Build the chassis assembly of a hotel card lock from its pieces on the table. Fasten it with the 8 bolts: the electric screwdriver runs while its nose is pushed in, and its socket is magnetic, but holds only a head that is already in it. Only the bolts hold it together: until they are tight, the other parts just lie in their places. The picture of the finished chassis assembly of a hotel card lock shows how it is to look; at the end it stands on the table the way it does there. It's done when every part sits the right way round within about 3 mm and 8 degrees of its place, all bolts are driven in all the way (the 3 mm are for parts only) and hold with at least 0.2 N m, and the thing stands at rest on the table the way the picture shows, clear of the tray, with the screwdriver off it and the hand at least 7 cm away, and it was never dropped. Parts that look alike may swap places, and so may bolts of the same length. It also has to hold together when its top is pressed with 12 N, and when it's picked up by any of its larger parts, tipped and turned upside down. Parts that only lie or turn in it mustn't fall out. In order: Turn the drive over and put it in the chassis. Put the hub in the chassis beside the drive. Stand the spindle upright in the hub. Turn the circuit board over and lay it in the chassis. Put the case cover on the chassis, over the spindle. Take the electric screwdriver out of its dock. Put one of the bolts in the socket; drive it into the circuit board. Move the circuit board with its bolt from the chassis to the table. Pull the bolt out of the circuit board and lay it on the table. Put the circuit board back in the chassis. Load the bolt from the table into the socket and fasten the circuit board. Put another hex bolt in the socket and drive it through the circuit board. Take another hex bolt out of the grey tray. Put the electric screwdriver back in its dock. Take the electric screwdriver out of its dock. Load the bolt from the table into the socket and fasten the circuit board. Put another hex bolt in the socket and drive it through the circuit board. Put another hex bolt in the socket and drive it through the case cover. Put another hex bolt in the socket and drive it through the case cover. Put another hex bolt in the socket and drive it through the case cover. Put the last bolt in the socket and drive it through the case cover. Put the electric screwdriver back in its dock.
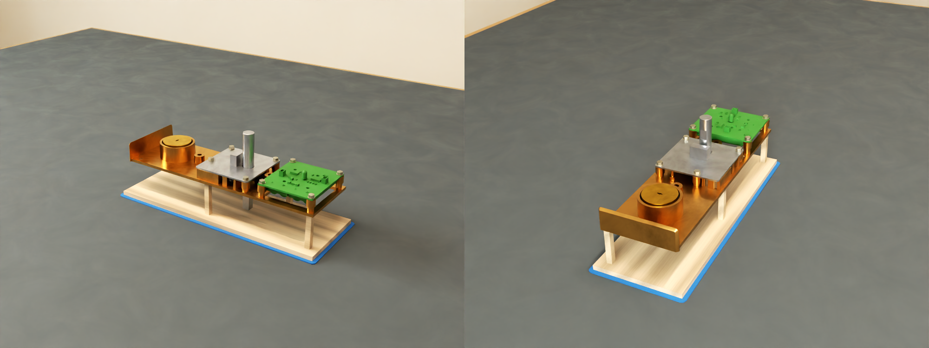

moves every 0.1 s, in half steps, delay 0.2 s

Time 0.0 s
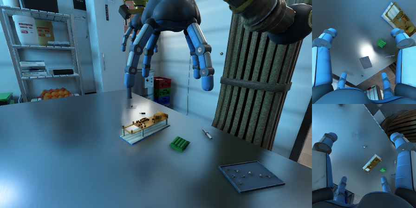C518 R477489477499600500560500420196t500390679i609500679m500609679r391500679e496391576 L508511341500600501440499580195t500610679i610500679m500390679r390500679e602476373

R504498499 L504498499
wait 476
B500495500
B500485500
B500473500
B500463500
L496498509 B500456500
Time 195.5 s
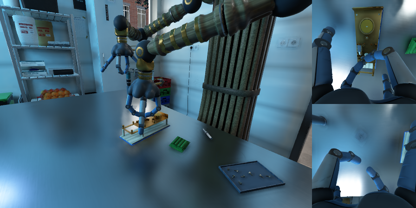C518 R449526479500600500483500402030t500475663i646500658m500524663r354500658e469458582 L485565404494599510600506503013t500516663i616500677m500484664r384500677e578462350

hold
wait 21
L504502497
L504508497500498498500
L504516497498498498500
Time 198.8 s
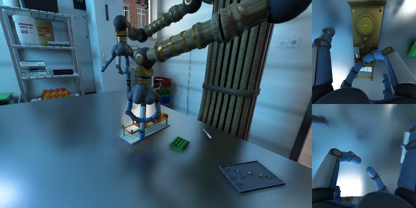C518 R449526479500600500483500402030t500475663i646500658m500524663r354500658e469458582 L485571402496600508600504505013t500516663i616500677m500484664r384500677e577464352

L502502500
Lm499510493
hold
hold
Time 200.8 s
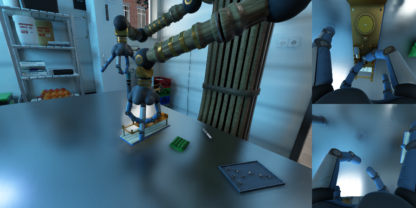C518 R449526479500600500483500402030t500475663i646500658m500524663r354500658e469458582 L485572402495600508600504505020t500521664i616500677m500481662r384500677e577464352

hold
L502496500
L504494499m499497502
L504494499m499499501
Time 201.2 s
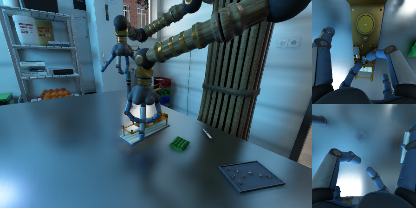C518 R449526479500600500483500402030t500475663i646500658m500524663r354500658e469458582 L485572402495600508600504505026t500522664i616500677m500477663r384500677e577464352

L502494502t500502500i513500493r487500494
L502494502t500505499i519500490m500498499r479500489
Li523500486r480500488
Lr487500490
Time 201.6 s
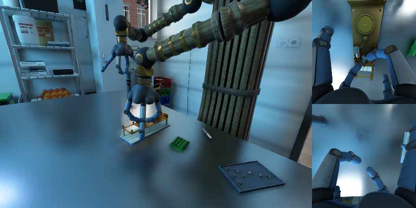C518 R449526479500600500483500402030t500475663i646500658m500524663r354500658e469458582 L485571402496600508600504505029t500524663i627500672m500475663r372500671e577464352

Li510500491r495500496
L502494500i505500495r494500495
L502486500i505500496
L502476500i508500493r495500496
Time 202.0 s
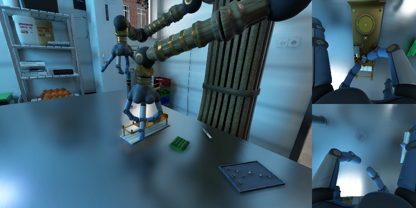C518 R449526479500600500483500402030t500475663i646500658m500524663r354500658e469458582 L485570402496600508600504505034t500527663i640500663m500474663r362500665e577463352

L504470499i508500493r495500496
L504472499i504500496r495500496
L502478500r495500495
L502486498
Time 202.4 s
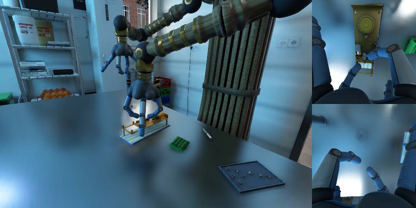C518 R449526479500600500483500402030t500475663i646500658m500524663r354500658e469458582 L485565402495600508600504505034t500527663i646500657m500474663r358500661e577461350

Lr496500496
Lr497500497
Lr497500497
hold
Lr497500497
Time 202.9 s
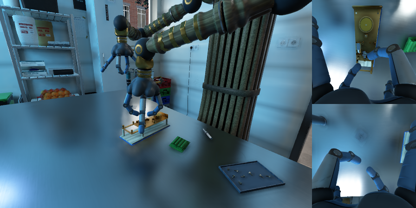C518 R449526479500600500483500402030t500475663i646500658m500524663r354500658e469458582 L485563402496600508600504505034t500527663i646500657m500474663r360500663e577460350

Lr497500497
Lr494500494
Lr493500494
hold
Lr496500497
Lr497500497
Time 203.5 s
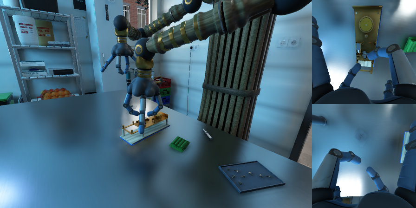C518 R449526479500600500483500402030t500475663i646500658m500524663r354500658e469458582 L485563402496600508600504505034t500527663i646500657m500474663r357500660e577460350

hold
hold
hold
hold
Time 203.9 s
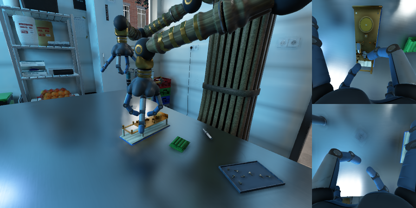C518 R449526479500600500483500402030t500475663i646500658m500524663r354500658e469458582 L485563402496600508600504505034t500527663i646500657m500474663r354500657e577460350

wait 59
Lt500503503i498500502m500496503r502500502
Lt500521513i490500508m500479513r510500508
Lt500549520i477500516m500456519r523500516
Lt500565514i469500518m500436514r531500518
Lt500558502i474500514m500442504r526500514
Lt500535496m501459497r515500507
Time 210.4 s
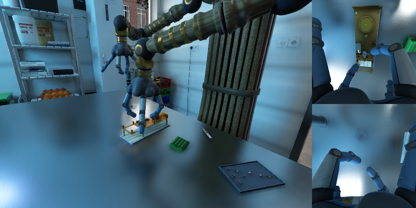C518 R449526479500600500483500402030t500475663i646500658m500524663r354500658e469458582 L485563402496600508600504505101t500563681i631500669m499443680r369500669e577460350

hold
Lm500492498
Lt500501499i499500500m500498499r501500500
hold
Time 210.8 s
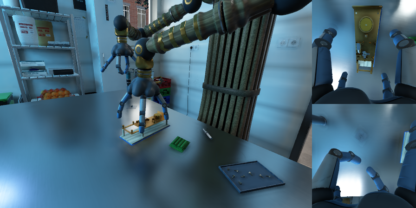C518 R449526479500600500483500402030t500475663i646500658m500524663r354500658e469458582 L485563402496600508600504505195t500609679i611500679m500391680r389500679e577460350

hold
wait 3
Lt500498500i498500500m500501500r502500500
L510492500t500492500i493500500m500507500r507500500
L520484498t500488500i488500500m500511500r512500500
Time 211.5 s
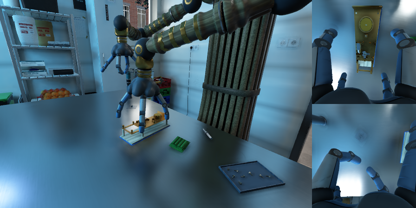C518 R449526479500600500483500402030t500475663i646500658m500524663r354500658e469458582 L485563402496600508600504505195t500610679i610500679m500391679r390500679e577460350

L534472497t500489500i489500500m500511500r511500500e515482481
L550464496498502498500t500492500i489500500m500510500r511500500
L568460493t500495500i489500500m500510500r511500500
L582462492497500496500t500495500i490500500m500510500r510500500
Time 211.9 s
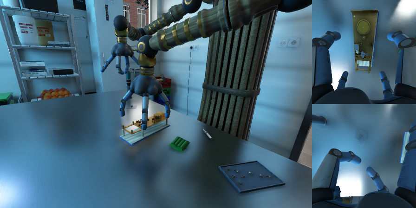C518 R449526479500600500483500402030t500475663i646500658m500524663r354500658e469458582 L490559402495600508600504505174t500596679i596500679m500403680r403500679e582457345

L589472489t500494500i496500500m500503500r504500500
L594486490497500496500t500493500i497500500m500503500r503500500e559484470
L596494491497500496500t500502500i497500500m500502500r503500500
L596498489497500494500t500493501i481500500m500519500r519500500
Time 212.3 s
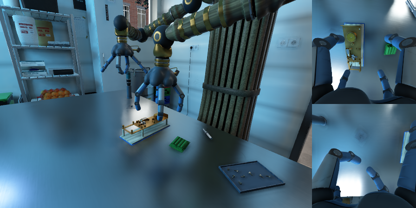C518 R449526479500600500483500402030t500475663i646500658m500524663r354500658e470458582 L508552399496600505600504505158t500589679i587500679m500412679r413500679e596453337

L598502489497500494500t500479500i463500497m500537497r537500497
L598504489497500496500t500468498i457500493m500545493r543500493e563488480
L598508489497500496500t500505499i517500500m500485500r484500500
L600510489497500496500i532500502m500469502
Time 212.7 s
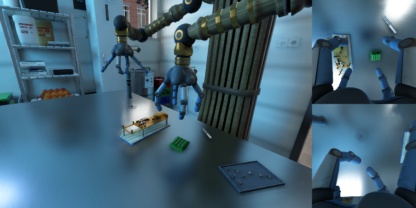C518 R449526479500600500483500402030t500475663i646500658m500524663r354500658e470458582 L529552397498600503600502505115t500573680i560500678m500438678r440500678e611451332

L589512489497500496500
L576514491497500496500
L556514493
L536510497
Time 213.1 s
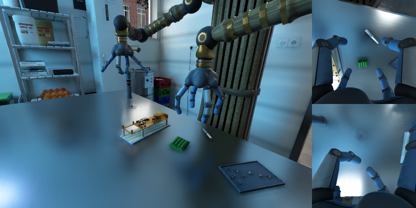C518 R449526479500600500483500402030t500475663i646500658m500524663r354500658e469458582 L549554395499600501600501505147t500584679i583500679m500417679r418500679e627450330

L518506500r499500500
L506502501500500498500
hold
hold
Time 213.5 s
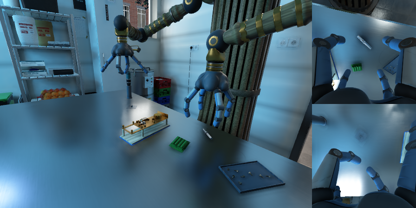C518 R449526479500600500483500402030t500475663i646500658m500524663r354500658e469458582 L555557394500600500600500505149t500584679i584500679m500416679r416500679e630450330

L502498502
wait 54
Lt500499500i499500500m500501500r501500500
L502500500500498500500t500493500i493500500m500506500r506500500
L502502500500494500500t500488500i488500500m500512500r511500500
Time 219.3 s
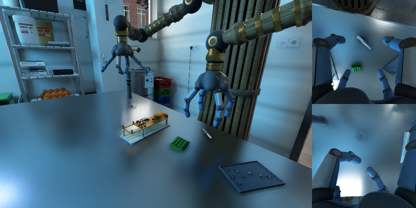C518 R449526479500600500483500402030t500475663i646500658m500524663r354500658e469458582 L555557394501600500600499505149t500584679i584500679m500416679r416500679e630450330

L504506499500490500500i488500500m500512500r512500500
L506510499500486500500t500494500i488500500m500512500r512500500e505510505
L506512499500480500500t500497500i488500500m500512500r512500500
L506514499498476500500t500496500i488500500m500512500r512500500
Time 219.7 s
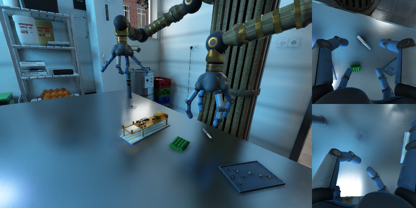C518 R449526479500600500483500402030t500475663i646500658m500524663r354500658e469458582 L556558394501600500599499512124t500572679i571500679m500429679r428500679e631452330

L508514498498476500500t500491500i488500500m500512500r512500500
L508514498500476500500t500488500i488500500m500512500r512500500
L507514497500474500500t500488500i488500500m500512500r512500500
L506514499500474500500t500488500i488500500m500512500r513500500
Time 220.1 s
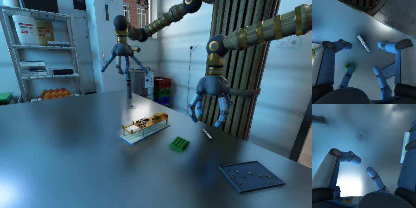C518 R449526479500600500483500402030t500475663i646500658m500524663r354500658e469458582 L557561393501600500595499530101t500563679i557500679m500443679r443500679e635458333

L506514499500476500500t500488500i488500500m500512500r513500500
L508514498500476500500t500488500i488500500m500513500r513500500
L507514497498474500500t500488500i488500500m500513500r513500500
L507514497498474502500t500488500i488500500m500513500r513500500e514522511
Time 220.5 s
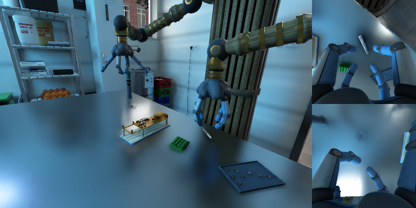C518 R449526479500600500483500402030t500475663i646500658m500524663r354500658e469458582 L558565392502600501588498548070t500548679i542500679m500458679r458500679e640463336

L506514499500476502500t500488500i489500500m500506500r506500500
L506514499500476500500t500488500i494500500m500506500r506500500
L506514497500476500500t500498499i497500498m500505498r505500498
L506516499500478500500t500492496i485500493m500518493r517500493
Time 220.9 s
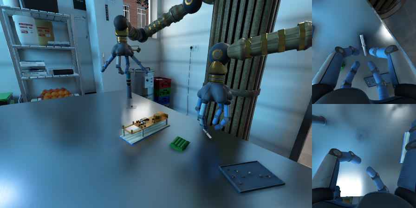C518 R449526479500600500483500402030t500475663i646500658m500524663r354500658e469458582 L559568392501600500576499565044t500532679i529500679m500469679r469500679e644468339

L506518499500482500500t500484492i474500487m500526486r526500486
L504520499498488500500t500480490i472500484m500528484r527500484
L502516500498492500500t500488493i483500490m500516490r516500490
L502512500t500511507i518498509m500482509r482498509
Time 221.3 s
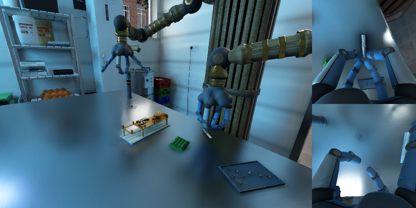C518 R449526479500600500483500402030t500475663i646500658m500524663r354500658e469458582 L560572391501600500567499574007t500516672i509502669m500490670r491502669e647473342

L504508499i519498510r481498510
Lm500484508
hold
hold
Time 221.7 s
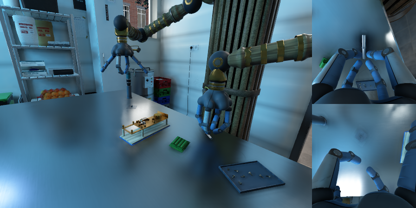C518 R449526479500600500483500402030t500475663i646500658m500524663r354500658e469458582 L560574391501600500566499576033t500527678i526500678m500474678r475500678e647474343

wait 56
L502502500
L500506500
L500512502
L502518502500500502500
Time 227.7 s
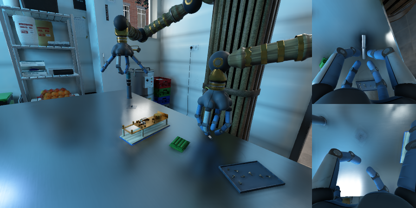C518 R449526479500600500483500402030t500475663i646500658m500524663r354500658e469458582 L560575391501600500566499576035t500527679i528500679m500473679r473500679e647475343

L502516500
L502512500
hold
hold
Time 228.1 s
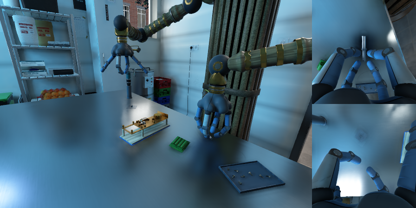C518 R449526479500600500483500402030t500475663i646500658m500524663r354500658e469458582 L560578391501600500566500576035t500527679i528500679m500473679r473500679e647476344

hold
hold
L502500500
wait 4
L500502502
L502504502
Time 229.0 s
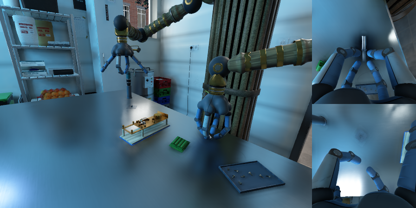C518 R449526479500600500483500402030t500475663i646500658m500524663r354500658e469458582 L560579391500600500566500576035t500527679i528500679m500473679r473500679e648476344

L502506502
L502508502
L502510502
L502510500
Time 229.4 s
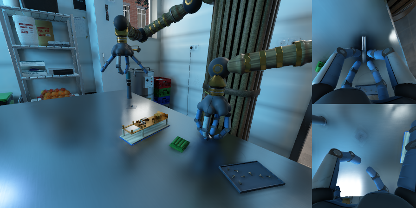C518 R449526479500600500483500402030t500475663i646500658m500524663r354500658e469458582 L560580391501600500566499576035t500527679i528500679m500473679r473500679e647477344

L502506500
L502498500
hold
hold
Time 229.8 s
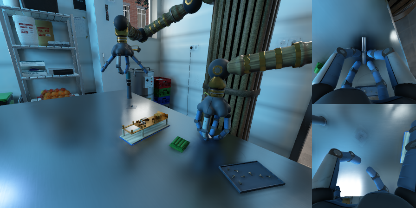C518 R449526479500600500483500402030t500475663i646500658m500524663r354500658e469458582 L560581391500600500566499576035t500527678i528500679m500473679r472500679e647477344

hold
L502500502
hold
hold
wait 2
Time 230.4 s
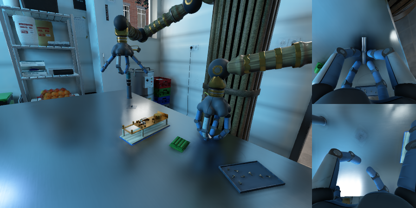C518 R449526479500600500483500402030t500475663i646500658m500524663r354500658e469458582 L560581391501600500566500576035t500527678i528500679m500473679r472500679e647477345

hold
Lt500496500i496500500m500504500r504500500
L500500500i495500500m500505500r505500500
Lt500496500i495500500m500505500r505500500
L502500500t500496500i495500500m500505500r505500500
Lt500496500i495500500m500505500r505500500
Lt500496500i494500500m500505500r506500500
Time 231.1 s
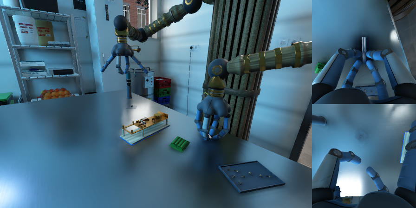C518 R449526479500600500483500402030t500475663i646500658m500524663r354500658e469458582 L559581391501600500566500576026t500523679i523500679m500477679r477500679e647477344

Lt500496501i494500500m500506500r506500500
Lt500496500i497500499m500501499r501500499
Lt500498499i496500498m500504498r504500498
Lt500493495i488500493m500512493r512500493
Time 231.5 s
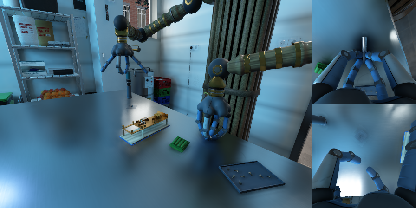C518 R449526479500600500483500402030t500475663i646500658m500524663r354500658e469458582 L560580391501600500566500576017t500519680i518500680m500482680r481500680e647477344

Lt500488492i481501489m500520489r519500489
Lt500487492i481502488m499518489r518499489
Lt500494496i489502494m499511493r511498494
Lt500494497i489502494m500512493r512497493
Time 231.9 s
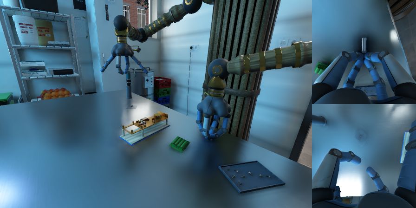C518 R449526479500600500483500402030t500475663i646500658m500524663r354500658e469458582 L559581391500600500566500576005t500513676i512499676m500489676r488502676e647477344

Li488502493m500513492r513497492
Lt500493496i487503492m500514491r514497491
Lt500492495i486503491m500516490r515497490
Lr516496490
hold
Li486503492
hold
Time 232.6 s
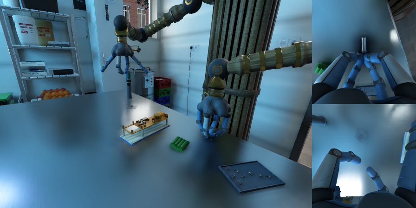C518 R449526479500600500483500402030t500475663i646500658m500524663r354500658e469458582 L559581391500600500565500576003t500512675i511499676m500489676r488502676e647477344

Rt500498502i499500501m500502502r501500501
Rt500484511i492500506m500517511r507500506
Rt500460519i480500514m500546520r520500514 Li486504492r516495490
Rt500433515i471500518m500567515r530500518
Rt500437504i473500514m500562504r528500514
Rt500458496i482500508m500543496r517500508
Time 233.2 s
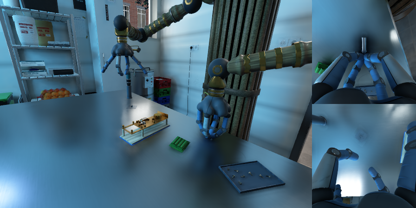C518 R449526479500600500483500402089t500446679i633500667m500554680r367500668e469458582 L559580391500600500565500576003t500512675i511499676m500489676r488502676e647477344

Rt500481496
Li486505492r516494490
Rt500498500
Rr501500500
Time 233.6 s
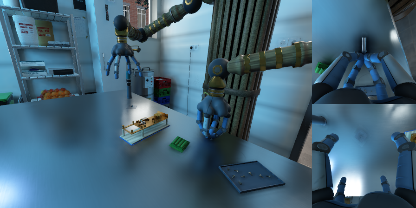C518 R449526479500600500483500402196t500391679i610500678m500608679r389500678e469458582 L559580391500600500565500576003t500512675i511500676m500489676r488502676e647477344

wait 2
Lm499517489
Li487505492r516493490
R504498497500498500500t500505500i494500501m500495500r505500500 L502500502
R509498492498494498500t500511500i488500501m500490500r511500500 L502494502t500493496i487506492m499518488
R515498483493490497500t500511500i487500500m500489500r512500500 L502486502
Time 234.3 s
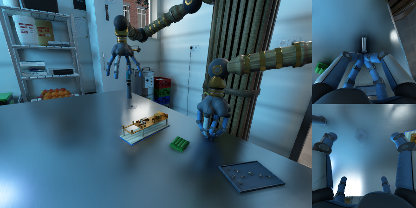C518 R449526479500600500483500401196t500391679i609500679m500608679r392500679e469458582 L559580391500600500565500576003t500512675i511500676m501489676r488501676e647477344

R521496473491484496500t500509500i489500500m500489500r511500500 L502472500t500491495i484500490m499516490r516499490
R528496466488478492500t500506500i490500500m500489500r512500500 L500460500502498502500
R534496457484472491500t500505500i489500500m500489500r512500500 L494448499504496501500
R537498452482468491500t500506500i489500500m500489500r512500500 L486436501507494503500r516498490
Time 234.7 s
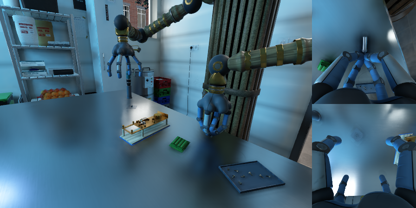C518 R453525473504600494495494400169t500405679i593500679m500593679r408500679e469460580 L559575391500600501565499576003t500512676i511500676m501489676r489502676e649475343

R536498452480468494500t500507500i489500500m500489500r512500500 L478426502507494505500
R536496452480470494500t500508500i489500500m500489500r512500500e502516487 L474424503509492506500e504482489
R537496452478470494500t500509500i489500500m500489500r512500500 L468428504514488509500
R537496452478470494500t500509500i489500500m500489500r512500500 L460438504518486511500
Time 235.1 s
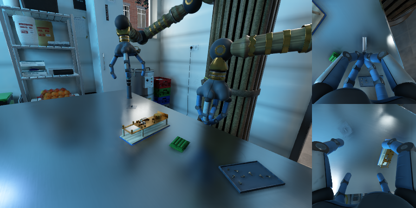C518 R461525462512598483518481404147t500413679i579500679m500579679r423500679e470463577 L554560391496600506561497579003t500512676i511500676m501489676r489502676e650472341

R537498452477472496500t500509500i488500500m500489500r512500500 L454454503520484510500
R537498450477472496500t500509500i488500500m500488500r512500500 L447472502523484512500
R535496450477472496500t500509500i488500500m500488500r512500500e504520481 L442486503525482513500e499526516
R536496452475472499500t500510500i488500500m500488500r512500500 L439494502525480513500
